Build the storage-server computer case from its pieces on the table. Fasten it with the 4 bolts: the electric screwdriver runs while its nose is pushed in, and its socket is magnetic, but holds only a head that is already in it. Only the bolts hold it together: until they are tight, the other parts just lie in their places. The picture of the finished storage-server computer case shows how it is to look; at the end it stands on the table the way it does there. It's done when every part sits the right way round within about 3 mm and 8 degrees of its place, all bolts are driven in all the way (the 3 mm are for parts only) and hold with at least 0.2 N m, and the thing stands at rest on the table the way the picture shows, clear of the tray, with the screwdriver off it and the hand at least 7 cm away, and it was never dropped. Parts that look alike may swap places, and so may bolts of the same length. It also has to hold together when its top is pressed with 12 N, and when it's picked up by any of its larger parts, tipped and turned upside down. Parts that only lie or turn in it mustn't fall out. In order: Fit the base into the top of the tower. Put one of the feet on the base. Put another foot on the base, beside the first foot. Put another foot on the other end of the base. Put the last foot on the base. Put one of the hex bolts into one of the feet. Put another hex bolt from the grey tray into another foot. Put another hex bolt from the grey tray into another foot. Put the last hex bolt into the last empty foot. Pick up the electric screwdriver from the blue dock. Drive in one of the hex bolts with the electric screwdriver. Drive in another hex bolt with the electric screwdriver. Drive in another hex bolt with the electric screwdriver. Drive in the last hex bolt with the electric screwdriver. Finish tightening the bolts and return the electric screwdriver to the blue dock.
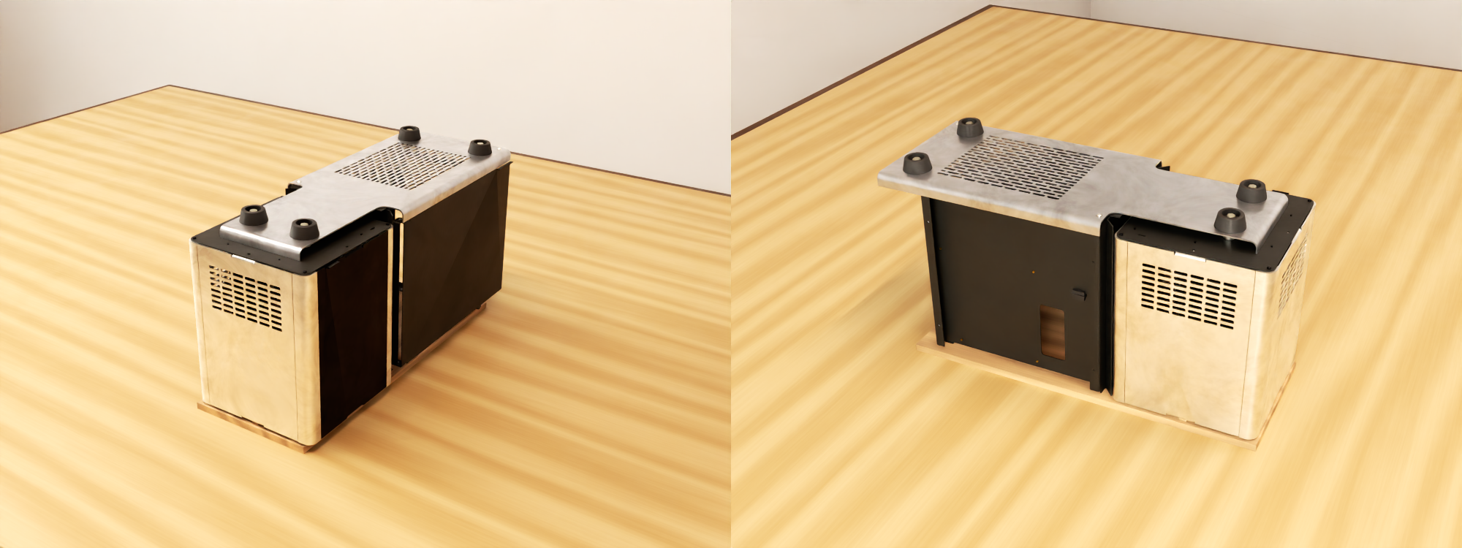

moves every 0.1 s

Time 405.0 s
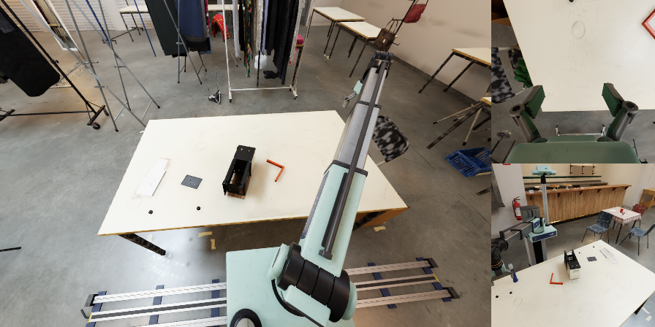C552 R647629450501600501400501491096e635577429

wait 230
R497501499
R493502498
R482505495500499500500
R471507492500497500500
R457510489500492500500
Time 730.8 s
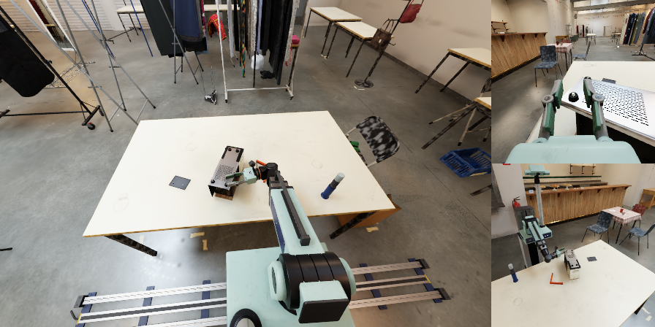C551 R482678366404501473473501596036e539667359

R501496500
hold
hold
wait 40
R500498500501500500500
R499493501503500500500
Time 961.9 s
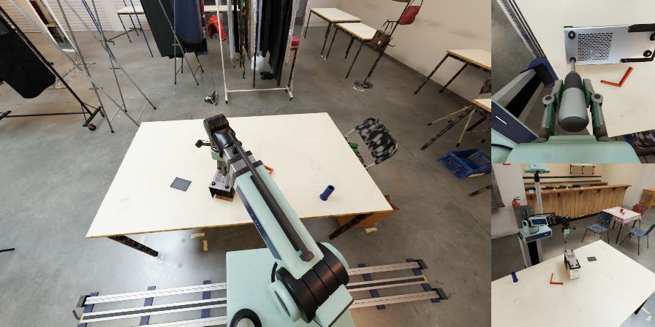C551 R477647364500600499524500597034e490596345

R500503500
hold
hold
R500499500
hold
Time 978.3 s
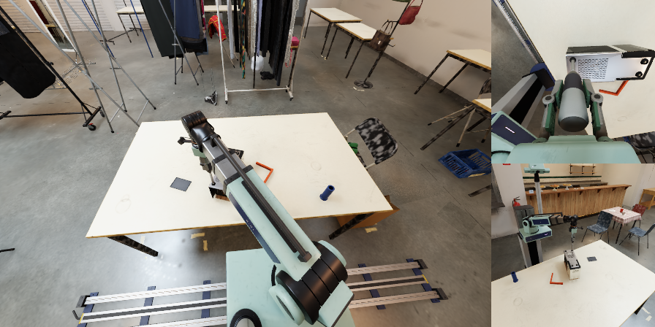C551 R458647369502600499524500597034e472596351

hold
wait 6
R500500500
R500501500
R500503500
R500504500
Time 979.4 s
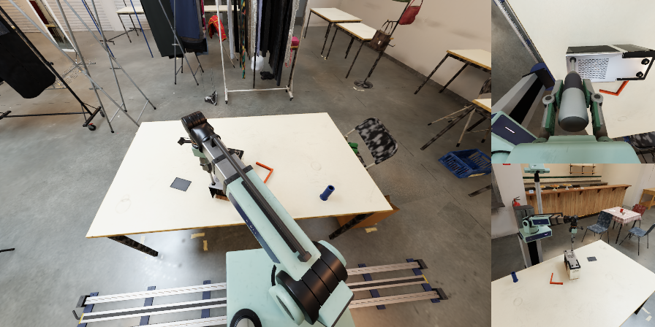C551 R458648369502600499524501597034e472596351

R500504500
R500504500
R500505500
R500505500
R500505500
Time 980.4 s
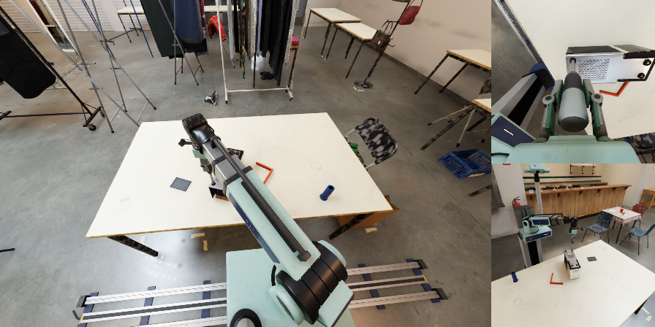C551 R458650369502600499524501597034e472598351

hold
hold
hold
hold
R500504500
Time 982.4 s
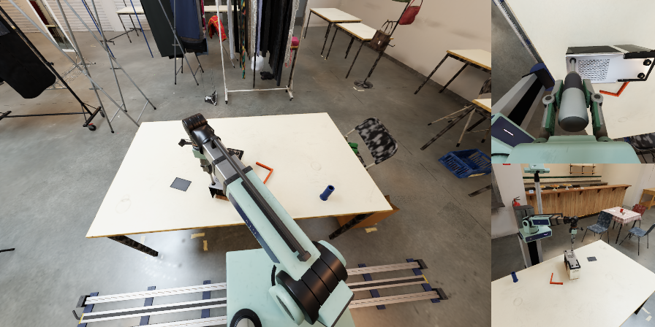C551 R458650369502600499524501597034e472598351

hold
hold
hold
hold
hold
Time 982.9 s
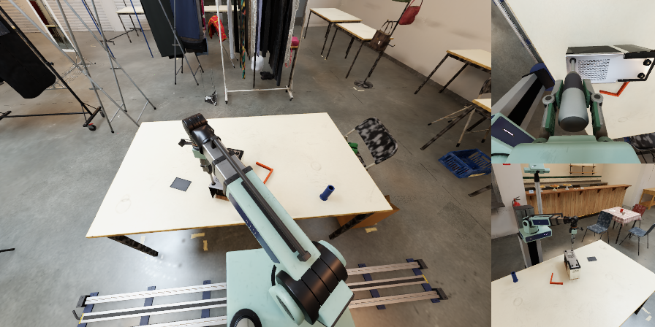C551 R458650369502600499524501597034e472598351

hold
hold
hold
hold
hold
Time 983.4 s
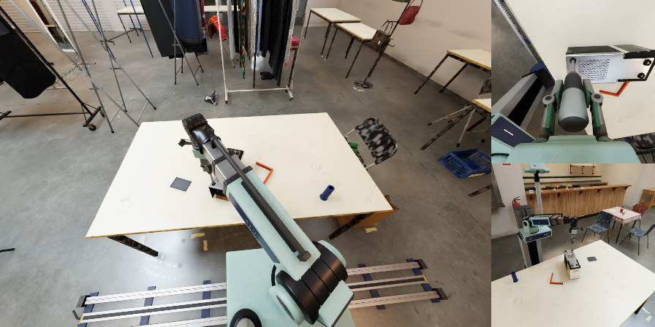C551 R458650369502600499524501597034e472598351

hold
hold
hold
hold
hold
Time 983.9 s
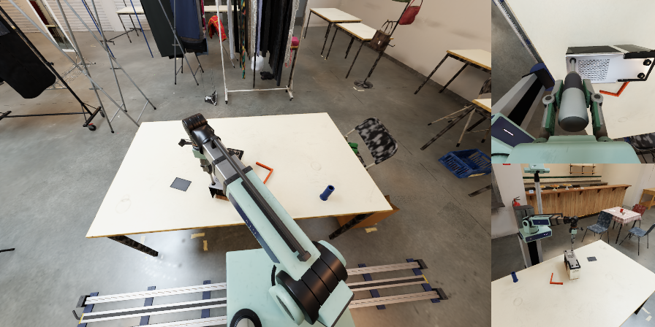C551 R458650369502600499524501597034e472598351

hold
hold
hold
hold
hold
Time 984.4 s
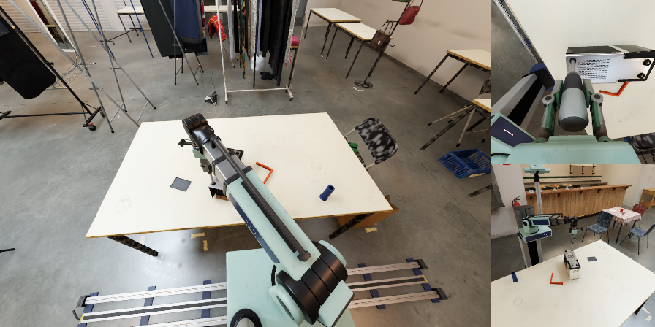C551 R458650369502600499524501597034e472598351

hold
hold
hold
hold
hold
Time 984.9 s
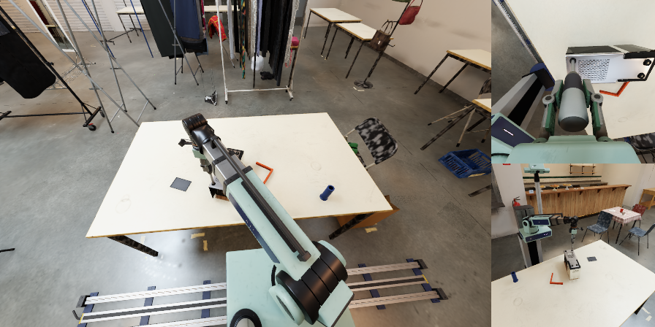C551 R458650369502600499524501597034e472598351

hold
hold
hold
hold
hold
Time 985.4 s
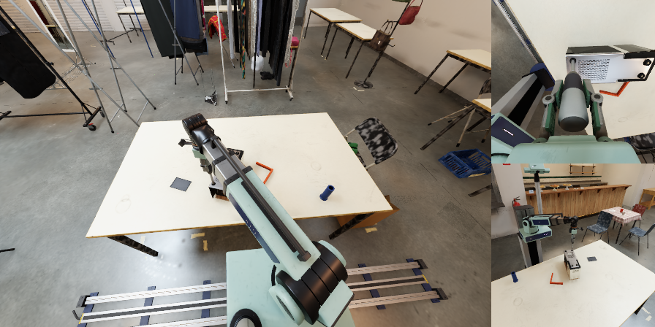C551 R458650369502600499524501597034e472598351

hold
hold
hold
hold
hold
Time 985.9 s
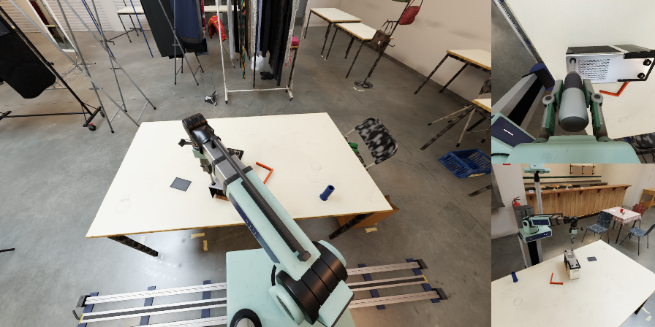C551 R458650369502600499524501597034e472598351

hold
hold
hold
hold
hold
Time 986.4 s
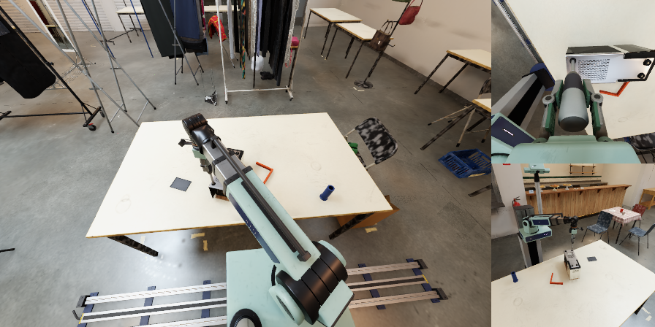C551 R458650369502600499524501597034e472598351

hold
hold
hold
hold
hold
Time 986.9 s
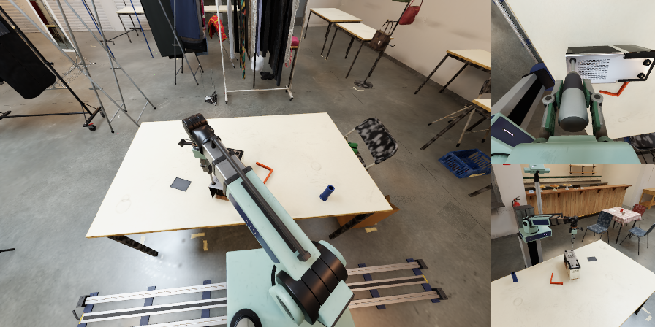C551 R458650369502600499524501597034e472598351

hold
hold
R500502500
R500501500
R500498500
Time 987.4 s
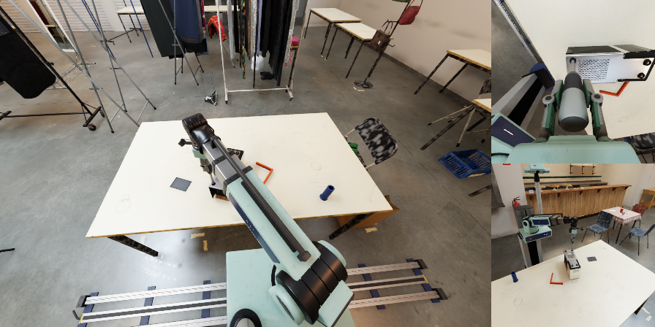C551 R458650369502600499524501597034e472598351

R500495500
R500492500
R500489500
R501486499
R501485501
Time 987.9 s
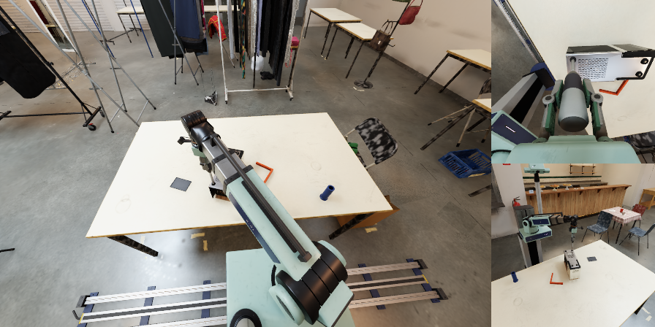C551 R458647369502600499524501597034e472596351

R503482508
R506478518
R511480532
R516485544
R519492552
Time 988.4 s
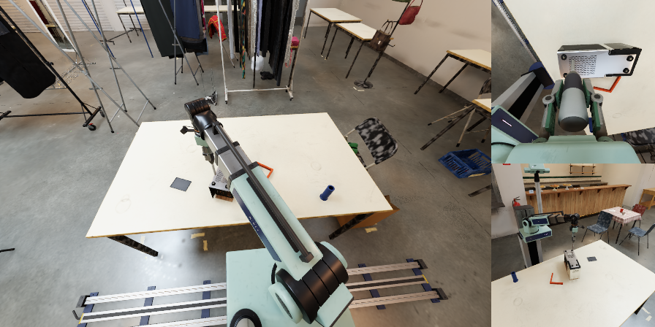C551 R462640379502600498524501597034e473590359

R520497556501500501500
R520499558
R520499558
R520499559
R519500558501500500500
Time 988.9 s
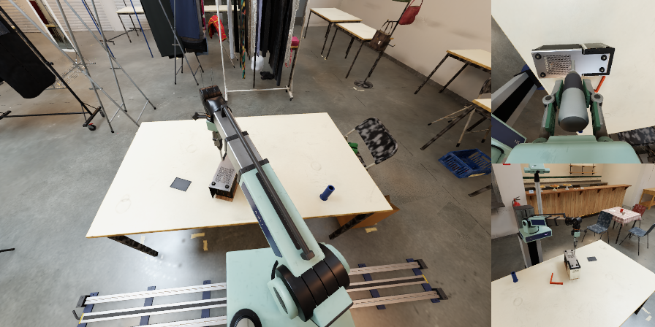C551 R469640402501600499524501597034e479588379

R519501557
R519503554501500501500
R518507550
R515511544
R511515533501500500500
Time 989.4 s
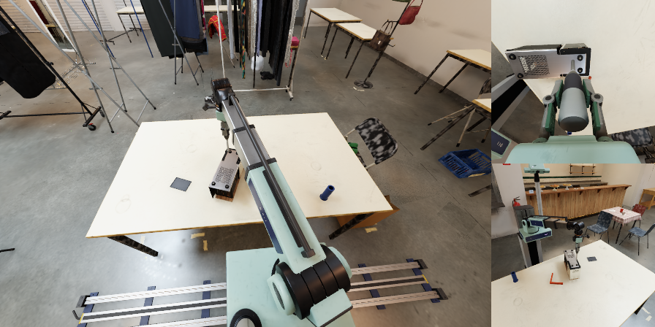C551 R476642422500600500524500597034e485590399

R506517522
R503514511
R501509505
hold
hold
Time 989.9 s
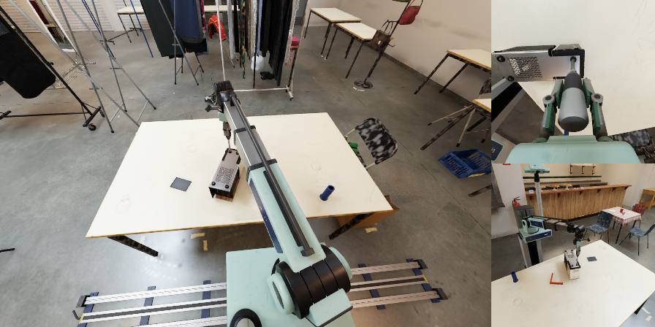C551 R477647427501600500524499597034e486594404

hold
R500499500
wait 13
R500500500
R500502501
hold
hold
hold
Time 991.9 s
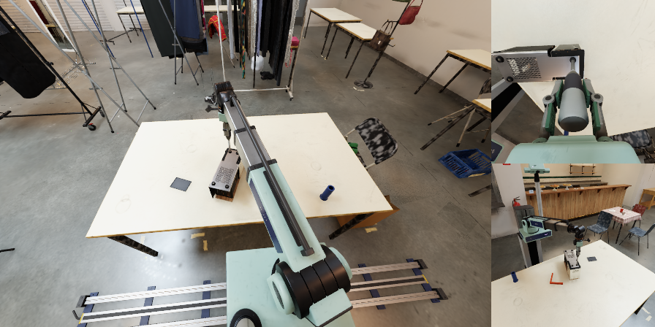C551 R477648427501600500524499597034e486595404

hold
hold
hold
hold
hold
hold
hold
R500499500499500500500
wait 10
R500499501
hold
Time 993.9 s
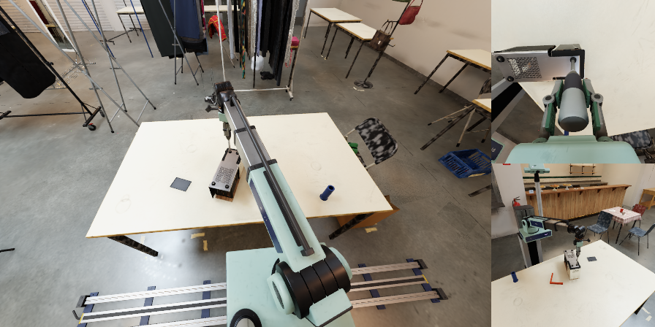C551 R477648427501600500524500597034e485595405

hold
hold
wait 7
R500501500
R500502500
R500504500
